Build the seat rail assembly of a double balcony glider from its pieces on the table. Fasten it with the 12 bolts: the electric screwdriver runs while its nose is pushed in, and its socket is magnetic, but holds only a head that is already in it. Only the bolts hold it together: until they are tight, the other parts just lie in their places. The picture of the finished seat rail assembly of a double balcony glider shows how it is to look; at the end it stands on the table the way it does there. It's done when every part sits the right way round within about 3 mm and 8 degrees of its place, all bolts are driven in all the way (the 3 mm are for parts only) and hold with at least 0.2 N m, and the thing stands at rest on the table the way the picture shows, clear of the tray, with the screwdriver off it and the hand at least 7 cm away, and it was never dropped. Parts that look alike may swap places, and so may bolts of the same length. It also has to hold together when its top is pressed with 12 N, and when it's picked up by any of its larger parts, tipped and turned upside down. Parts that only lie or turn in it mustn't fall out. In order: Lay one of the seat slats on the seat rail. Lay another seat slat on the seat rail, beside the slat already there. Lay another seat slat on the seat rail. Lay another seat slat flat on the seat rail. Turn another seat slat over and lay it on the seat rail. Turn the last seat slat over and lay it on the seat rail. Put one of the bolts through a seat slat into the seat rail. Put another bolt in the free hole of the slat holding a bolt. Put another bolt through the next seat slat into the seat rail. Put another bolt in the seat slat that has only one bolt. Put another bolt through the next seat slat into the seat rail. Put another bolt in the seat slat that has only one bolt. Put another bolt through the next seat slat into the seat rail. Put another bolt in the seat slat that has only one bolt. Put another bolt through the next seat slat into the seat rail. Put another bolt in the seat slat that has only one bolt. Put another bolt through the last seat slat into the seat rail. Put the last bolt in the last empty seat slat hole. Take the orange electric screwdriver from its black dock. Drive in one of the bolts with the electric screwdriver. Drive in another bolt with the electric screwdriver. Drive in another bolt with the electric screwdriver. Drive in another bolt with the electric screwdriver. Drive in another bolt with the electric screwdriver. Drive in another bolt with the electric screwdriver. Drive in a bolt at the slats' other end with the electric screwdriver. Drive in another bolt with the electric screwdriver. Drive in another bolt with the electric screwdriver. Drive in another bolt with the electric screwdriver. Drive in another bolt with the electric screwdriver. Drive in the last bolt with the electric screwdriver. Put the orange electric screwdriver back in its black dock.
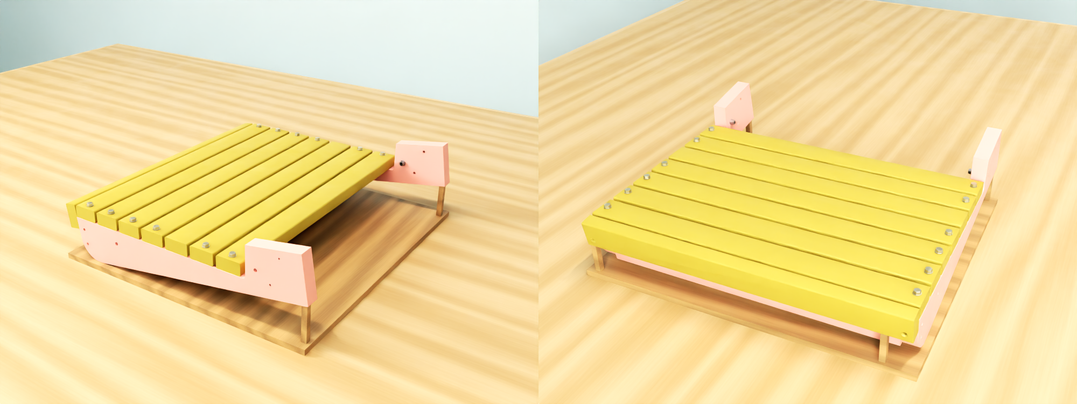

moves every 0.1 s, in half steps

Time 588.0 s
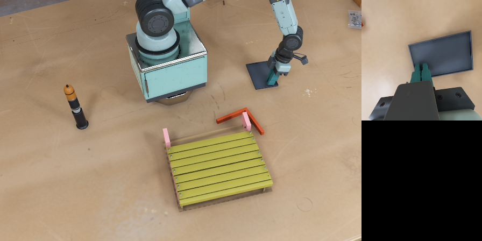C551 R577800540476597497486500599007e550673555

hold
hold
hold
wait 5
Re499504514
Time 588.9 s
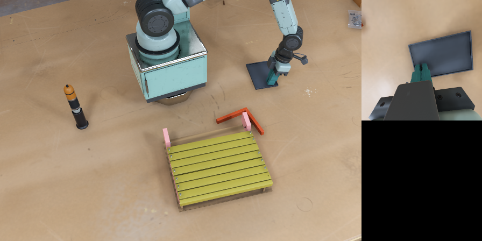C551 R577800540476597497486500599006e550673555

hold
R498494501
R498486501500498500500
R498484501500484500500
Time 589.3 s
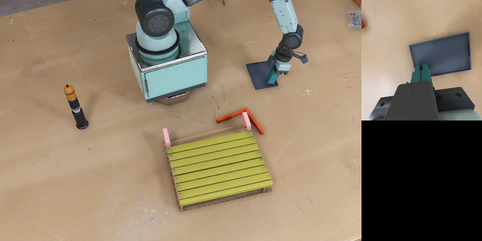C551 R576798540476597496484500599006e550673557

R498488501500466500500
R496494501500448500500
R494498499500434500500
R497500500500426500500
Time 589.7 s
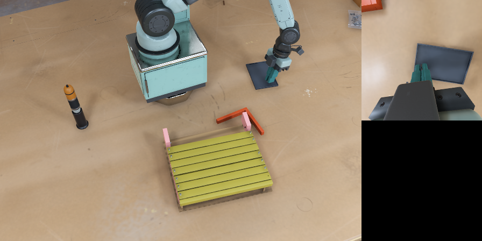C551 R576797540480597487446500584006e548670560

R500500500500428500500
R501500502500426500500
R501500502500424500500
R504500502500426500500
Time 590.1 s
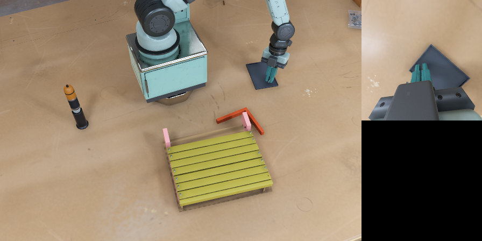C551 R576797540490597478410500543006e546668562

R506500501500426500500
R506500501500432500500
R504500499500442500500
R503502500500456500500
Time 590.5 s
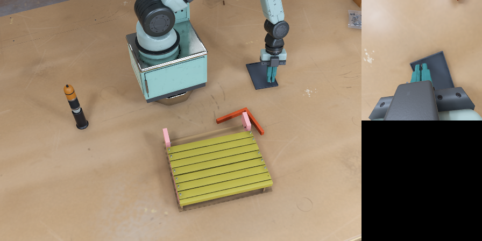C551 R577797540501597476400500498006e545666563

R503506500500474500500
R501506502500488500500
hold
hold
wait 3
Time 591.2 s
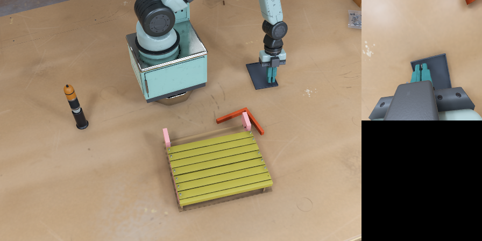C551 R577798540503597476401500489006e545666563

R500502500
R499506498
R499508498
R500508500
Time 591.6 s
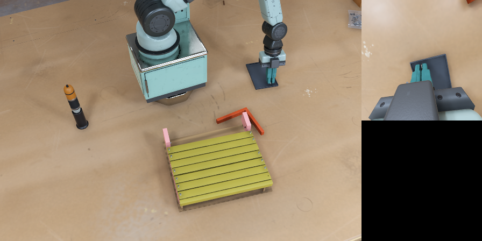C551 R577799540502597476401500489006e545667563

R500506500
R500504500500500500506
hold
hold
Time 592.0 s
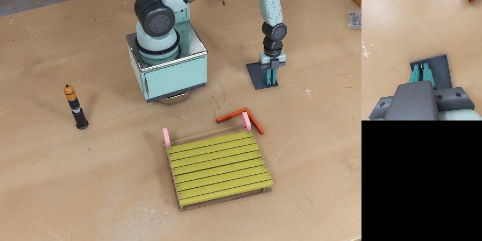C551 R577800540502597476401500490012e545667563

hold
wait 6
Re497502513
hold
hold
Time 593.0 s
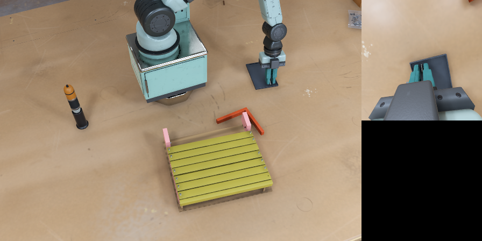C551 R577800540502597476401500489012e545668565

hold
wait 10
R500492500
R500482500
R500468500
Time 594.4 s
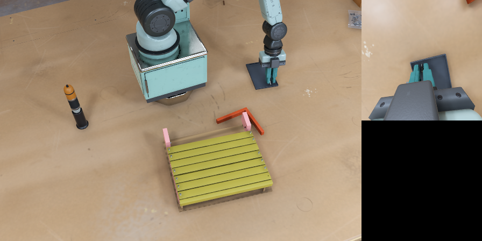C551 R577798540503597476401500490012e544666565

R498456501
R500452497
R501460492497500500500
R501472486
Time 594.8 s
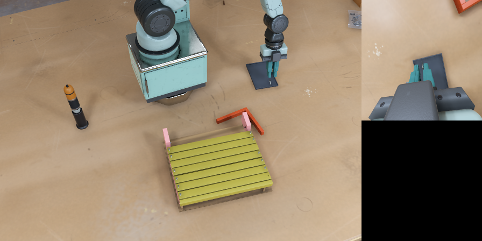C551 R577789540503597475401500489012e540659564

R502490483494500499500
R503504482
R501512489
R499512493
